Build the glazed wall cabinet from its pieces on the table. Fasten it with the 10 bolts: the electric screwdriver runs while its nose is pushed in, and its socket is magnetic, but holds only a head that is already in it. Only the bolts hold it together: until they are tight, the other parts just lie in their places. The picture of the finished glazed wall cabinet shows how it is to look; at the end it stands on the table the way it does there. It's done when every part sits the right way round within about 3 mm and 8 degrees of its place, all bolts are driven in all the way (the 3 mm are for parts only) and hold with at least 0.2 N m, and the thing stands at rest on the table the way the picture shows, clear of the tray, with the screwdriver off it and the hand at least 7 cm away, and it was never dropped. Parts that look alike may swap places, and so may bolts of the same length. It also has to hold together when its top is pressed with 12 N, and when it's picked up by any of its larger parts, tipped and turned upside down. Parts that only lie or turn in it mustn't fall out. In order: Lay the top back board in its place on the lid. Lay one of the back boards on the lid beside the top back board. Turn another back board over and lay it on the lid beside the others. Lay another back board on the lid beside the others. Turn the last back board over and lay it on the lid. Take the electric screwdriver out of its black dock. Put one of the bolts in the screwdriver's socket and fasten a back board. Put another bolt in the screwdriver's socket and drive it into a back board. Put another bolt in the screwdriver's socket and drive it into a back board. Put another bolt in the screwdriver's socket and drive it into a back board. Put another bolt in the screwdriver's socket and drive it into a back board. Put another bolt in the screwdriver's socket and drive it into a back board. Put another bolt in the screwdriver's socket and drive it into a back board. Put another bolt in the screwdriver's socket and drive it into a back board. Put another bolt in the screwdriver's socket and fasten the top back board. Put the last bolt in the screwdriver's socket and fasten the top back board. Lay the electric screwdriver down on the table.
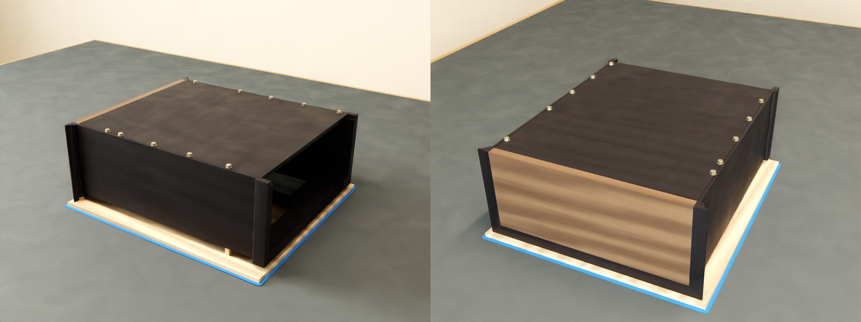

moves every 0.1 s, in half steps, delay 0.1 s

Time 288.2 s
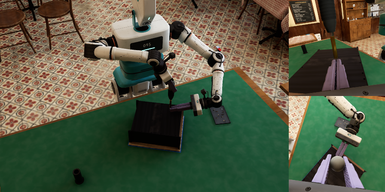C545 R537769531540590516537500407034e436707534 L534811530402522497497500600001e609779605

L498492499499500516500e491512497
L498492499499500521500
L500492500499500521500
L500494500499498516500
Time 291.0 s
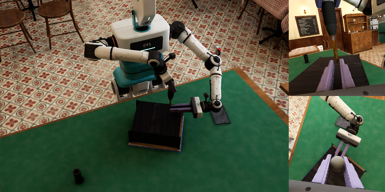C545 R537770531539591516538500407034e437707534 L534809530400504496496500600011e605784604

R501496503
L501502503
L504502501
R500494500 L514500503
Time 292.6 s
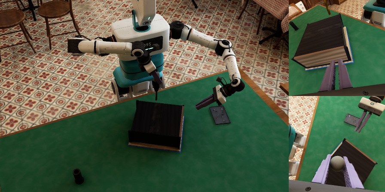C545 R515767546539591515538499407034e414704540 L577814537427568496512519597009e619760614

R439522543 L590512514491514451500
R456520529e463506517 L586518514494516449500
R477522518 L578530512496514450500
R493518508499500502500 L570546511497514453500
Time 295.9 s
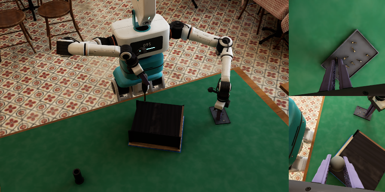C545 R501779555539591515538499407034e400708543 L614848543504600497551500586009e621758615

R500502500 L500504500
R500502500 L500504500
R501506498 L501506503
hold
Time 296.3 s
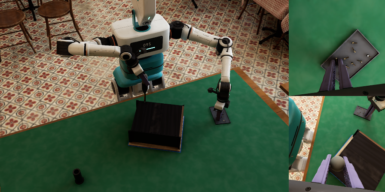C545 R501780555538591515538499407034e400709543 L614849543504600497551500586009e620759615

L502504501
R500504500
L502504501500500500491
hold
hold
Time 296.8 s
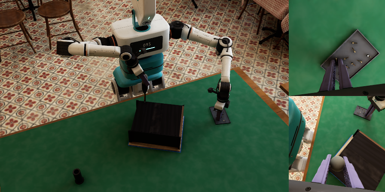C545 R501780555539591515538499407034e401709543 L614849543504600497551501586009e620759615

hold
hold
L500504500500500500500
hold
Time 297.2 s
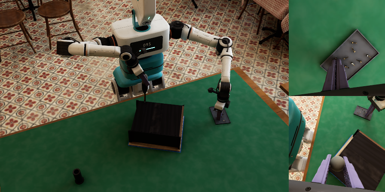C545 R501780555539591515538499407034e401709543 L614849543504600497551500586001e620759615

hold
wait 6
R500502500
R502496501
R502496501
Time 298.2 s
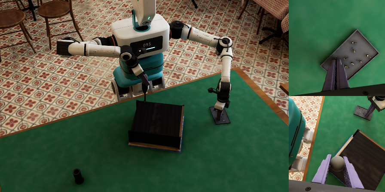C545 R501780555539591515538499407034e401709543 L614849543504600497551500586001e620759615

R500496500
hold
R500498500
hold
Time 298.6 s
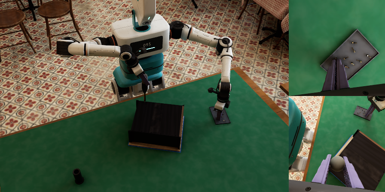C545 R501779555539591515538499407034e400709543 L614849543504600498551500586001e620759615

R500502500
R499504502
R501506503
R502506501
R500502500
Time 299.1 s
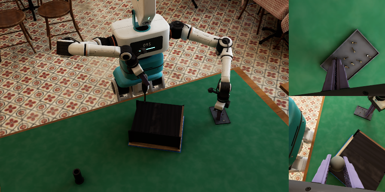C545 R501780556539591515538499407034e401709543 L614849543504600498551500586001e620759615

hold
hold
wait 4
R500500500 L498490499
R500504500 L493462496501498504500
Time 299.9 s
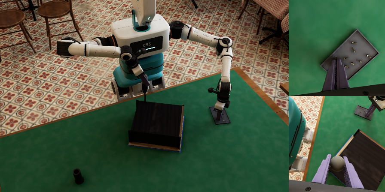C545 R501781556539591515538499407034e401709543 L614849543504600498551500586001e620759615

R498508499 L481432494499494515500
R496510501 L466416495500488530500
R497510501 L451408494502484543500
R498512499 L443406493502482549500
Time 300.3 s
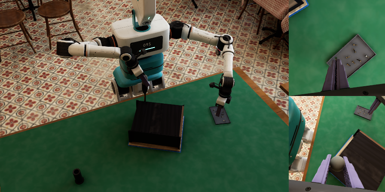C545 R501782556539591515538499407034e400709543 L610836542492600497546506589001e622755617

R501512498 L433416492504482550500
R503510499 L420434488506482551500
R502510501 L406454483508484551500
R501510503 L396472482510484550500e490520480
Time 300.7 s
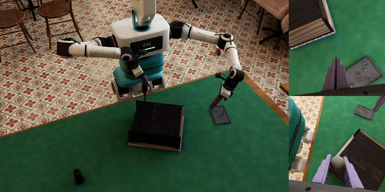C545 R501782556538591515538500407034e401709542 L595818540457590496528518594001e622754617

R499510504 L388484481512484551500
R496510501 L384488482512486551500
R494510498 L386488482513488549500
R499510496 L389488479513490549500
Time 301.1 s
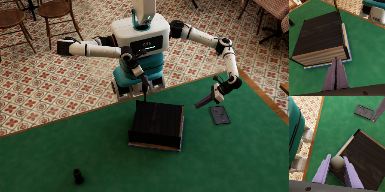C545 R501782556538591515538499407034e401708542 L570813536426567497510516598001e619760613

R503512497 L392490476515490549500e477548473
R504510499 L394488477516492548500
R503510503 L407488481514494541500
R499510502 L431492487511496531500
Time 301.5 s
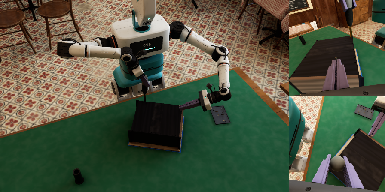C545 R501782556538591515538500407034e401710542 L545810532407536497499506600001e613771607

R497510501 L458498492508496520500
L482500496503498510500
R500510500 L496500499
hold
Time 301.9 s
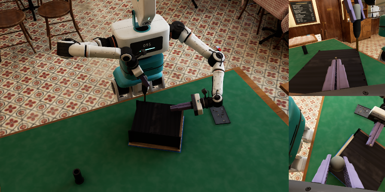C545 R500783556538591515538499407034e401710543 L535809530402521496496500600001e609778605

R501510498
hold
R498510499
hold
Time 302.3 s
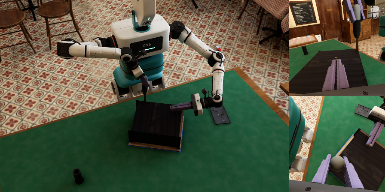C545 R501783556538591515538500407034e401710542 L535809530402521496496500600001e609778604

R500510500
hold
hold
R500510500
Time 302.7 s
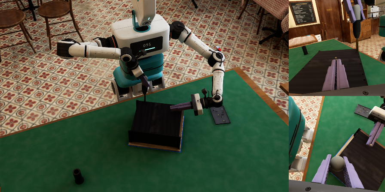C545 R501783556538591515538500407034e401710542 L535809530402521496496500600001e609778604

hold
R500510500
hold
R500512500
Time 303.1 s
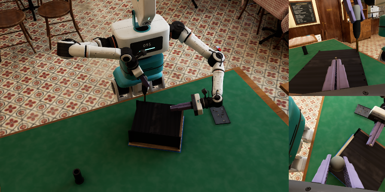C545 R501783556538591515538500407034e401710542 L535809530402521496496500600001e609778604

hold
hold
R500510500
hold
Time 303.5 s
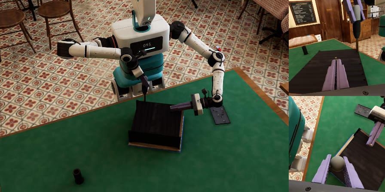C545 R501783556538591515538500407034e401710542 L535809530402521496496500600001e609778604

hold
hold
hold
hold
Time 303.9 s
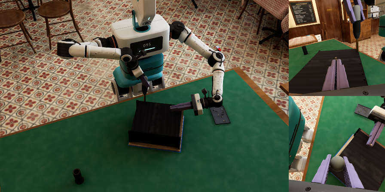C545 R501783556538591515538500407034e401710542 L535809530402521496496500600001e609778604

R500506500
R501500498
R502498501
R502500501
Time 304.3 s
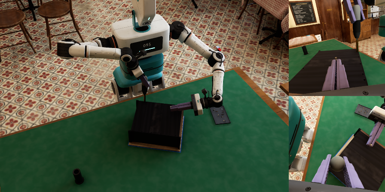C545 R501783556538591515538500407034e401710542 L535809530402521496496500600001e609778604

hold
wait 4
R500502500
R500496500
R502488501
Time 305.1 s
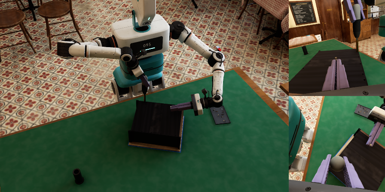C545 R501782556538591515538500407034e401710542 L535809530402521496496500600001e609778604

R507472498
R512456496
R522458486
R536462474
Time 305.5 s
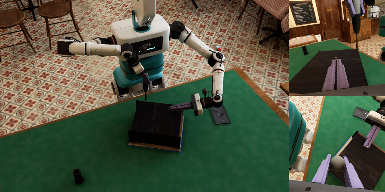C545 R503776555538591515538499407034e401708543 L535809530402521496496500600001e609778604

R556464464e555476487
R570464461
R577462454
R574460449
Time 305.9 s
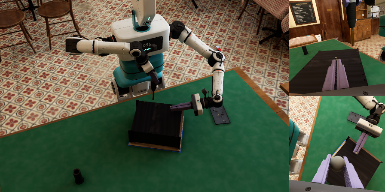C545 R516768547538591516538500408034e413704540 L535809530402521496496500600001e609778604

R573462447
R572466450
R563470458
R551476467
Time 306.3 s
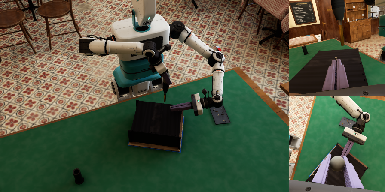C545 R532760536538591516538500408034e430702537 L535809530402521496496500600001e609778604

R533492477
R517508489
R506510496
hold
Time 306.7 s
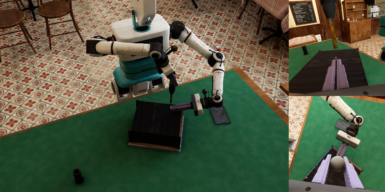C545 R538760531538591515538499407034e439703536 L535809530402521496496500600001e609778604

hold
hold
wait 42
R499504497
R500514494
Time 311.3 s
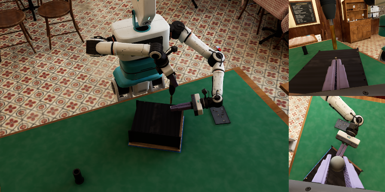C545 R538760531539591515538499407034e439703536 L535809530402521496496500600001e609778604

R500520494
R499518496
R500514500
R499510502
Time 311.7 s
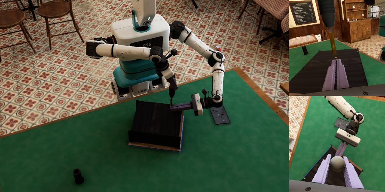C545 R538765530539591515538499407034e439705535 L535809530402521496496500600001e609778604

R499508502502500501500
R500504500 L500498500
R500504500
R499504502
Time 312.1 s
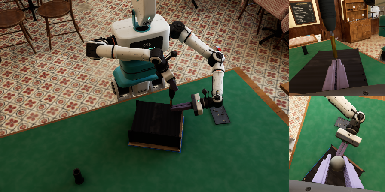C545 R538767530538591516538500407034e439706535 L535809530402521496496500600001e609778604

R497506501
R499508502
R499510502
R500512500
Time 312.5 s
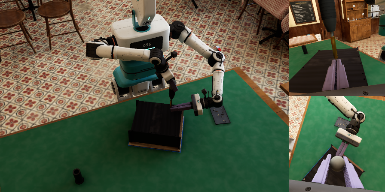C545 R538767530539591516538500407034e439706534 L535810530402522497496500600001e609778604

R500514500
R497514501 L497494501500500506500
R497512501 L497494501500500513500
L497494501498500518500
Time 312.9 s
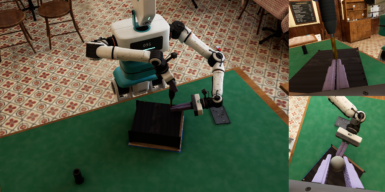C545 R538769531539591516538500407034e439707534 L535810530402520497496500600001e609778604

L497494501497500520500
L497494501499500521500
L497494503501500517500
hold
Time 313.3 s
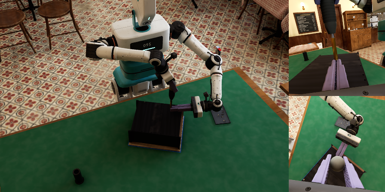C545 R538769531539591516538500407034e438707534 L534809530400507497497500600001e606783604

R500504500
R498500499
R499498497
R499500497 L500498500
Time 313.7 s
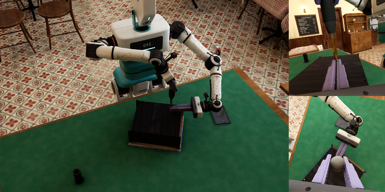C545 R538768531539591516538501407034e438707534 L534809530400505497497500600001e605784604

hold
hold
R498502499
hold
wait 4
